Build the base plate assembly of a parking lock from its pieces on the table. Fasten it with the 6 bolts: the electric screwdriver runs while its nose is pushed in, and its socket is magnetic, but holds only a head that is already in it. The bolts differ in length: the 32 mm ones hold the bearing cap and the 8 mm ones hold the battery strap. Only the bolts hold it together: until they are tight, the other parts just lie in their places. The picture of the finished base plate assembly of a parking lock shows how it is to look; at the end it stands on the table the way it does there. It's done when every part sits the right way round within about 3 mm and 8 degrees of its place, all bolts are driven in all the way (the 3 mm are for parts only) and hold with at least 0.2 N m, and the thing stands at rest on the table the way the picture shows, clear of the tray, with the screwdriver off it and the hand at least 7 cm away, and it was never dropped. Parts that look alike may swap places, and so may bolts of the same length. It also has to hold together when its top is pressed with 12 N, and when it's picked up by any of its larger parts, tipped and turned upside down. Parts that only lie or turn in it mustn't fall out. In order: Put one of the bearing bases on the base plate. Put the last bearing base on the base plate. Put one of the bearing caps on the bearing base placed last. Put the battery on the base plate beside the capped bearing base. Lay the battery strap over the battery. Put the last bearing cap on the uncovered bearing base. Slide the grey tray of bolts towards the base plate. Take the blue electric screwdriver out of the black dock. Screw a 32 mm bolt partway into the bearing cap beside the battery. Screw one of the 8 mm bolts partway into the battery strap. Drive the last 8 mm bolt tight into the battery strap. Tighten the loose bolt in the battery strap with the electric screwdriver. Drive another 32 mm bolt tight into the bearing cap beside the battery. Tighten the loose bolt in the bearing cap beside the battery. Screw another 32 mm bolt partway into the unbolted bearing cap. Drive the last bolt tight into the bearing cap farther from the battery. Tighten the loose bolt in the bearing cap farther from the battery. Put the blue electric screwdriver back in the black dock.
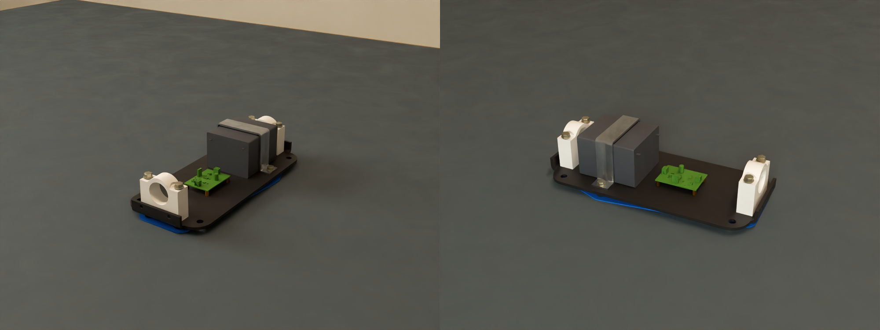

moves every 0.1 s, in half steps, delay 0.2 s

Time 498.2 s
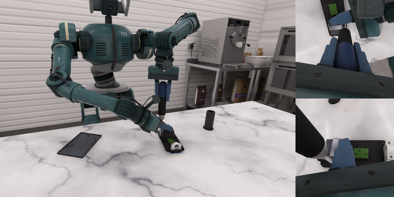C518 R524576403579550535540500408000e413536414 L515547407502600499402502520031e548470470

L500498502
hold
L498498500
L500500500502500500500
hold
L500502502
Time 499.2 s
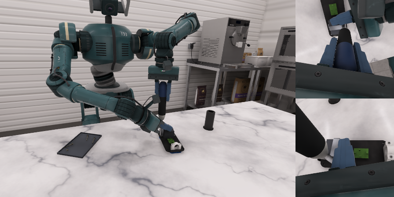C518 R524576403579550535540500408000e413536414 L515547407502600499402503520031e548470470

hold
hold
hold
hold
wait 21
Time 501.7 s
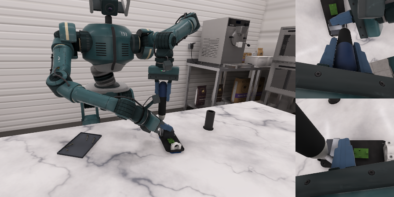C518 R524576403579550535540500408000e413536414 L515547407502600499402502520031e548470470

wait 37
L500500502
L500504502
L500508502
L500512500
L500514500
hold
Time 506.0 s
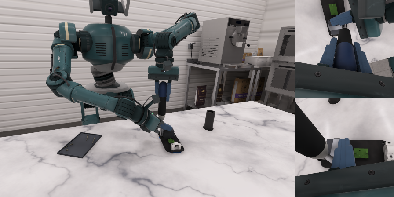C518 R524576403579550535540500408000e413536414 L515547407502600499402503520031e548470470

L500510502
hold
hold
hold
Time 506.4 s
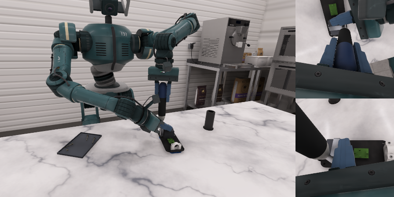C518 R524576403579550535540500408000e413536414 L515548407503600499402503520031e548470470

hold
L500510500
hold
L500510502
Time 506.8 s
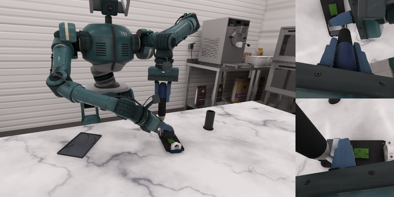C518 R524576403579550535540500409000e413536414 L515548407503600499402503520031e548470470

L500506502
L500498502
L500494502
hold
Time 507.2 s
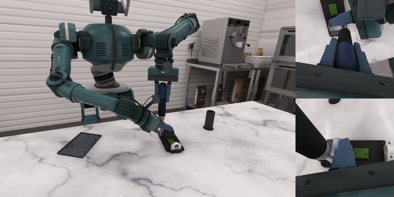C518 R524576403579550535540500409000e413536414 L515548407503600499402503520031e548470470

hold
hold
hold
hold
